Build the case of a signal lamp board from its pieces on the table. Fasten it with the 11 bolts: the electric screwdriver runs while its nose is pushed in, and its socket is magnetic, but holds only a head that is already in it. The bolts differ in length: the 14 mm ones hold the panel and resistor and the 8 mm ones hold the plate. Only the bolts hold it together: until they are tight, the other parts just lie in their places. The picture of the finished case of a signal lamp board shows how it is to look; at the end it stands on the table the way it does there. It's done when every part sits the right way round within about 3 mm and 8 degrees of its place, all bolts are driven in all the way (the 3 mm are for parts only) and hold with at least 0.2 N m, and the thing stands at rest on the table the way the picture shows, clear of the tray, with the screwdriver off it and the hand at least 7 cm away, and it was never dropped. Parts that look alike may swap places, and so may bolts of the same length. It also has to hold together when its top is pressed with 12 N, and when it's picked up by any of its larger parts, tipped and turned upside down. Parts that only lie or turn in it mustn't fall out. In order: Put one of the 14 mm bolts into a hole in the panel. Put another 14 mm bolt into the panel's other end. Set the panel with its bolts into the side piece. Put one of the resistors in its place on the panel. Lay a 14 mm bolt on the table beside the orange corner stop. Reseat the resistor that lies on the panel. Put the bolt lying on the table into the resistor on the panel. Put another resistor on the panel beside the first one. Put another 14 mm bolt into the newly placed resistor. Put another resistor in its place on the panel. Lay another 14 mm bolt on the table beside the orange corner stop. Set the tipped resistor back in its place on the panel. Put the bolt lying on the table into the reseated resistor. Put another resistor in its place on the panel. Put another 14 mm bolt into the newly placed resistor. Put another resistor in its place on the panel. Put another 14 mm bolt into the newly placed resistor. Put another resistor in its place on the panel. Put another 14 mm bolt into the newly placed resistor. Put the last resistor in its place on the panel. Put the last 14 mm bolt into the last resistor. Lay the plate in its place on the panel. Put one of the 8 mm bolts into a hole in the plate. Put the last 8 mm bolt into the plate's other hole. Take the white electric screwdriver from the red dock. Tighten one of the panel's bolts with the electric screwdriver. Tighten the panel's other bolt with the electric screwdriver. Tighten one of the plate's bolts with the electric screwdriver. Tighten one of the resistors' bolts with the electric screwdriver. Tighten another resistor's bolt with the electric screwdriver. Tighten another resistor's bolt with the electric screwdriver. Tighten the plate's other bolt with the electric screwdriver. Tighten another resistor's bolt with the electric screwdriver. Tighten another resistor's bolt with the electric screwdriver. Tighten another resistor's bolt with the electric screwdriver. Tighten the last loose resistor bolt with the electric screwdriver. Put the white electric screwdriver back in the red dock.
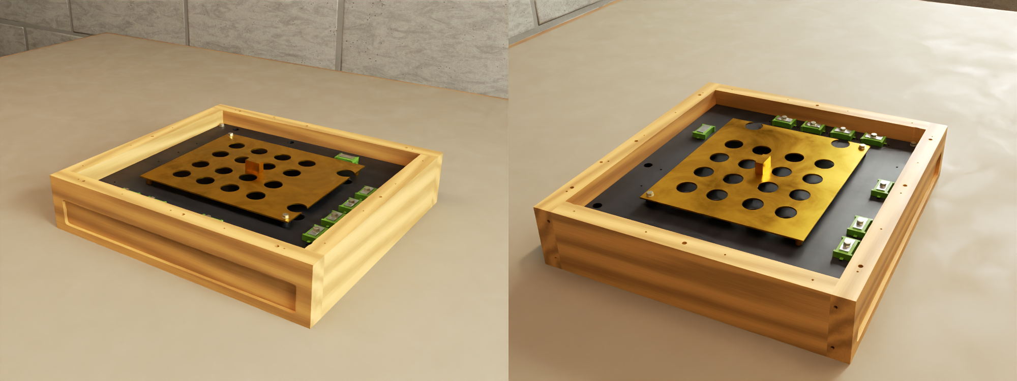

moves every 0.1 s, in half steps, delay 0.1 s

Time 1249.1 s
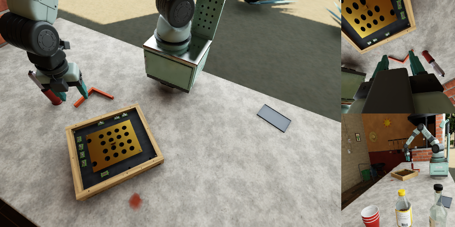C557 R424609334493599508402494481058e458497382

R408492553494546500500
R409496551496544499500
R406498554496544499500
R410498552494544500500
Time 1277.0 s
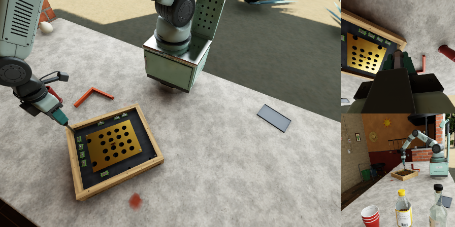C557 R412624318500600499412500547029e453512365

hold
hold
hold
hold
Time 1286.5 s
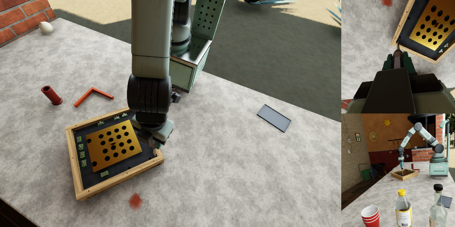C557 R496615295500600500412500547029e499498352

R501508501
R500510503
R499510501
R499508499
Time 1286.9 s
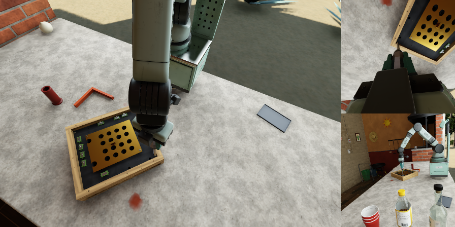C557 R496617295500600500412500547029e499499351

R500508500
R500508500
R500506500
R500504500
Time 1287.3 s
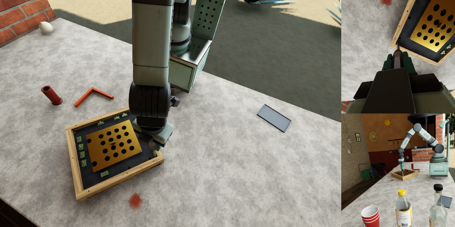C557 R495619295500600500412500547029e499500350

R500504500
hold
R500500500
hold
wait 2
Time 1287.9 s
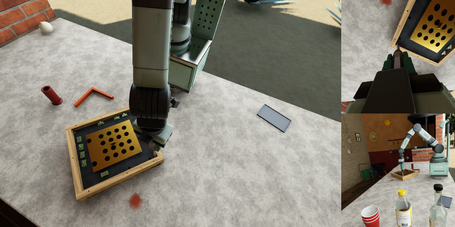C557 R495620295500600500412500547029e499501349

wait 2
R503500500
hold
R501502501
hold
R500500500
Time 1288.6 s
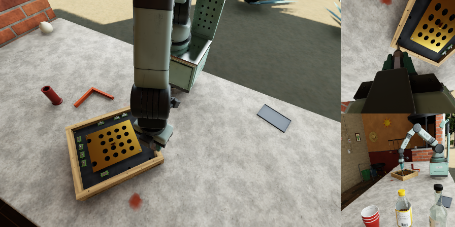C557 R496621295500600500412500547029e499501349

R500500500
R500502500
R501502501
hold
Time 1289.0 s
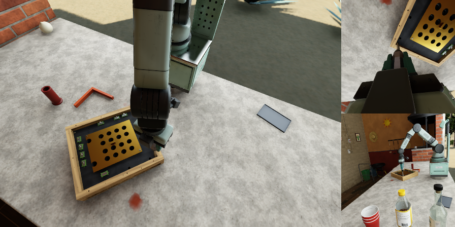C557 R496621295500600500412500547029e499501349

hold
hold
R499500501
hold
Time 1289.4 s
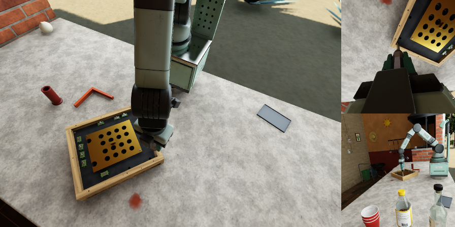C557 R496621295500600499412500547029e499501349

hold
R499500499
R500500497
hold
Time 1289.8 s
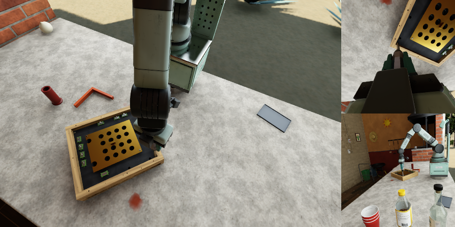C557 R496621295500600500412500547029e499501349

R501500499
hold
R501500501
hold
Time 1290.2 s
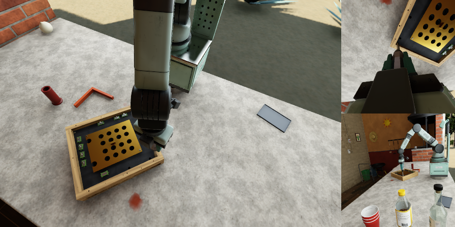C557 R496621295500600500412500547029e499501349

R500500500
hold
R500502500
hold
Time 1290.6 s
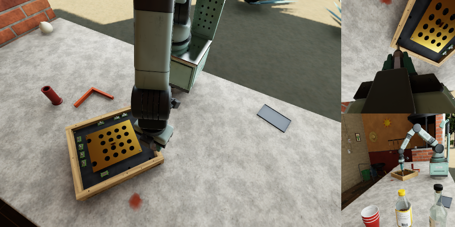C557 R496622295500600500412500547029e499501349

hold
hold
hold
Re510502498
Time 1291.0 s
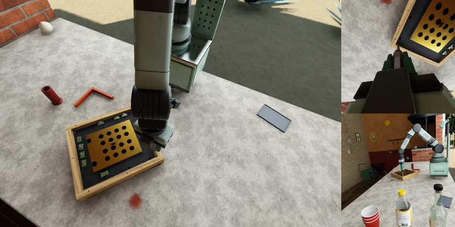C557 R496622295500600500412500547029e499501349

hold
R500504500
R500506500
R500508500
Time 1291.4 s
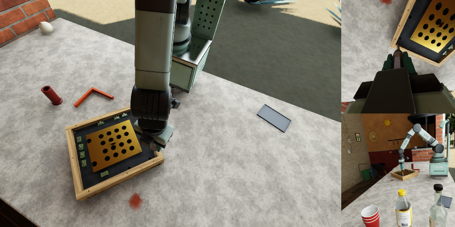C557 R496622295500600500412500547029e500501349

hold
R500506500
hold
R500508500
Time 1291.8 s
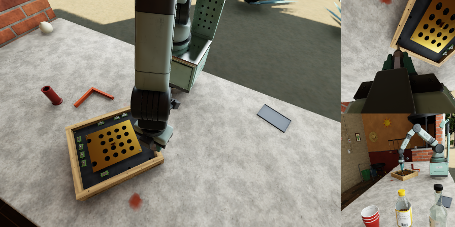C557 R496622295500600500412500547029e500502348

hold
hold
hold
R500508500
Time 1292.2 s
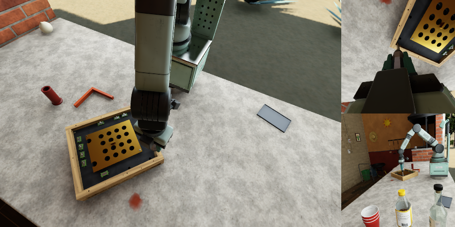C557 R496622295500600500412500547029e500502348

hold
hold
hold
R500508500
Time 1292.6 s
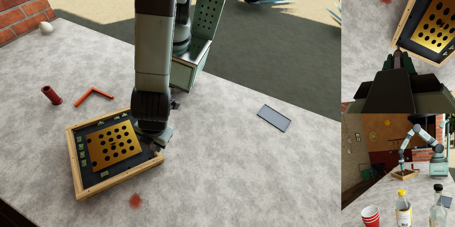C557 R496623295500600500412500547029e500502348

hold
hold
hold
R500508500
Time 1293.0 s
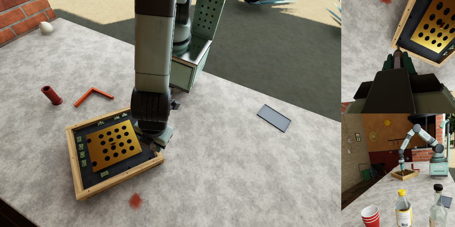C557 R496623295500600500412500547029e500502348

hold
hold
hold
hold
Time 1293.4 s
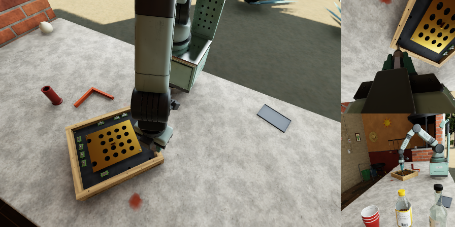C557 R496623295500600500412500547029e500502348

R500508500
hold
hold
hold
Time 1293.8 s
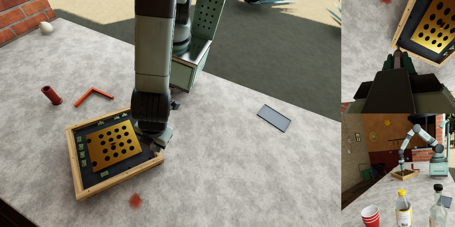C557 R496623295500600500412500547029e500502348

R500508500
hold
hold
hold
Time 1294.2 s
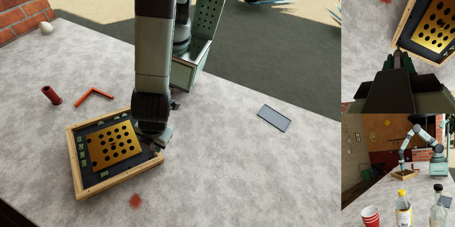C557 R496623295500600500412500547029e500502348

R500508500
hold
hold
hold
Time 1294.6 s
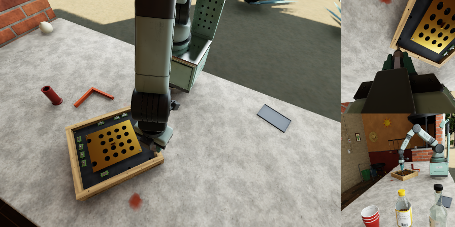C557 R496624295500600500412500547029e500502347

R500508500
hold
hold
hold
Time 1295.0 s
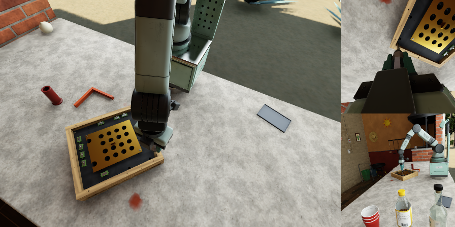C557 R496624295500600500412500547029e500503347

R500508500
hold
hold
hold
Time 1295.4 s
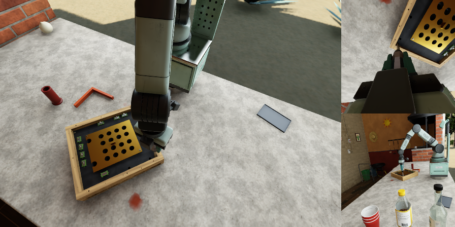C557 R496624295500600500412500547029e500503347

R500508500
hold
hold
hold
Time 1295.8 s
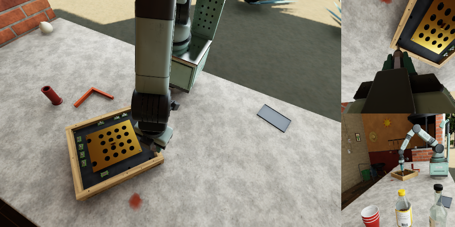C557 R496624295500600500411500546029e500503347

hold
hold
hold
Re514504494
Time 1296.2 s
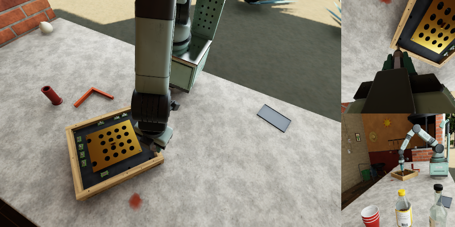C557 R496624295500600500412500547029e500503347

hold
hold
R500504500
R500498500
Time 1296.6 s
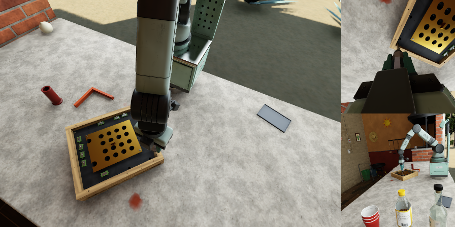C557 R496624295500600500412500547029e502503347

R500492500
R500486500
R499472501
R496454499
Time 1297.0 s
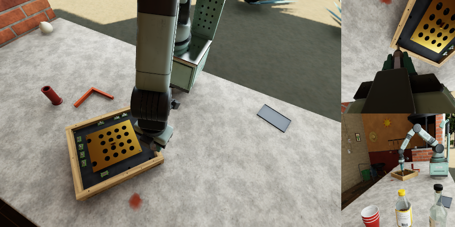C557 R496622295500600500412500547029e502502348

R482448505
R463444512
R449458518
R444484521
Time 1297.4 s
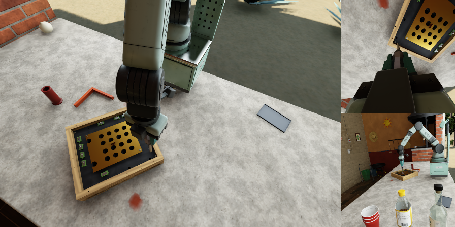C557 R490610297500600499412500547029e501496355

R451502519
R470512510
R487512504
R496506501
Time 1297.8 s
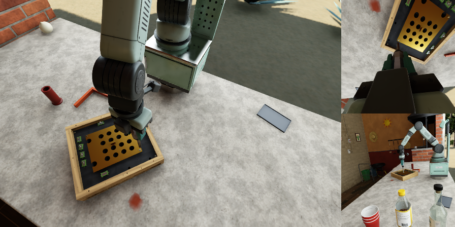C557 R482611300500600500412500547029e496495357

R499502501
hold
hold
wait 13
R499502499
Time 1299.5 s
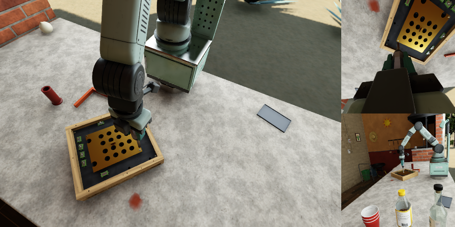C557 R481612300500600500412500547029e495495356

R499506499
R497508500
R497508500
R499508499
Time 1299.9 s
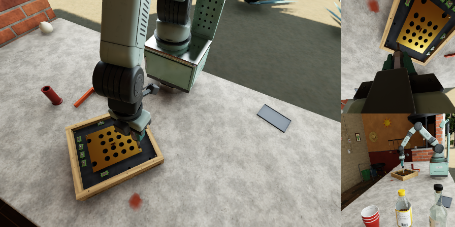C557 R481614300500600500412500547029e495496355

R499508499
R499508499
R500508500
R500508500
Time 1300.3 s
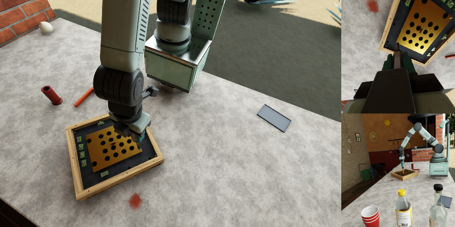C557 R481616300500600500412500547029e495497354

R500508500
R500508500
R500506500
R500504500
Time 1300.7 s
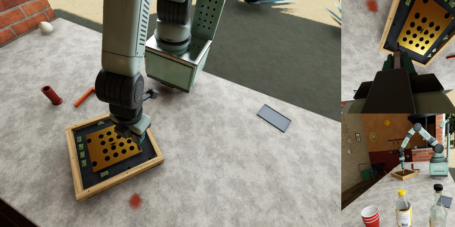C557 R481618300500600500412500547029e494498353

R500502500
R500502500
hold
hold
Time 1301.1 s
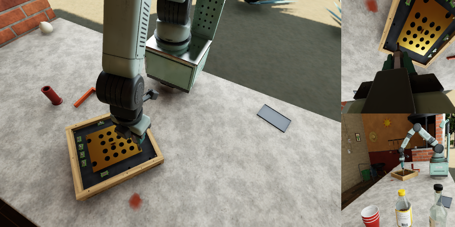C557 R481619300500600500412500547029e494499352

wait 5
R500500500
R500502500
hold
R500500500
R500502500
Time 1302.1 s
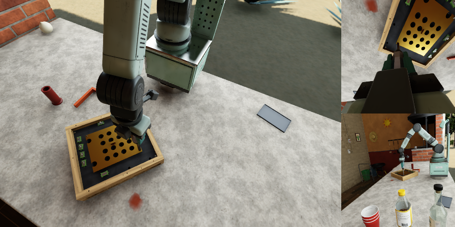C557 R481619300500600500412500547029e494499352

hold
hold
R501502499
hold
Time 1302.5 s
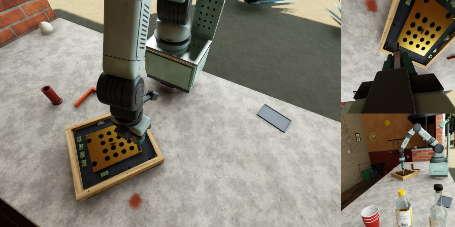C557 R481619300500600500412500547029e494499352

hold
R503500500
R504500499
hold
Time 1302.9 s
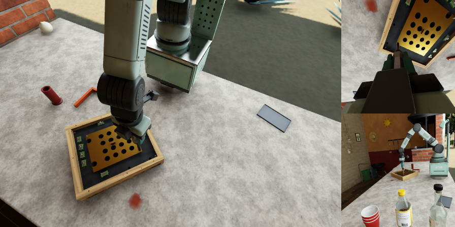C557 R481619300499600500412499547029e494499352

hold
hold
hold
hold
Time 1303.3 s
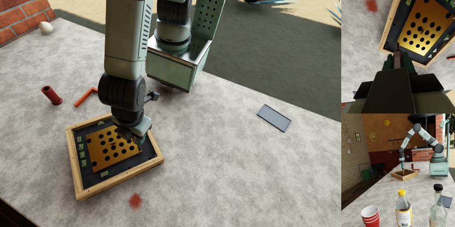C557 R481619300499600500412499547029e495499352

hold
R500500500
hold
hold
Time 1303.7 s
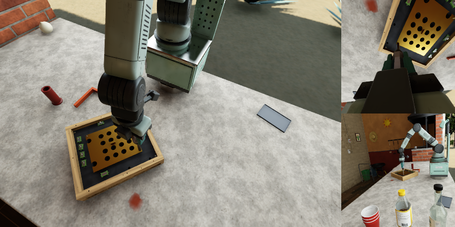C557 R481619300499600500412499547029e495499352

hold
R499500499
R500500497
hold
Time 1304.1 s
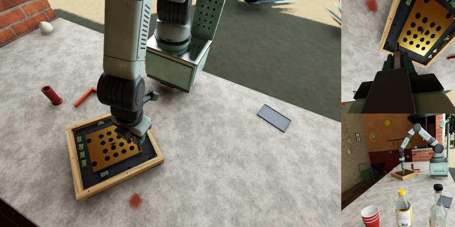C557 R481619300500600500412500547029e494499352

R503500500
hold
hold
hold
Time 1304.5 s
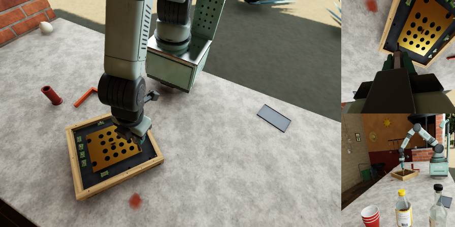C557 R481619300499600500412499547029e495499352

hold
hold
R500502500
hold
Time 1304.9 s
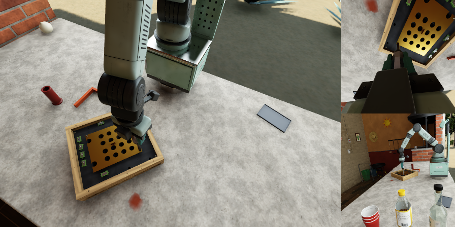C557 R481619300499600500412500547029e495499352

hold
hold
hold
hold
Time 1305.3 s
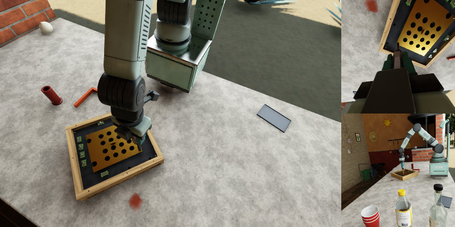C557 R481619300499600500412499547029e495499352

hold
hold
hold
R500500503
R499500504
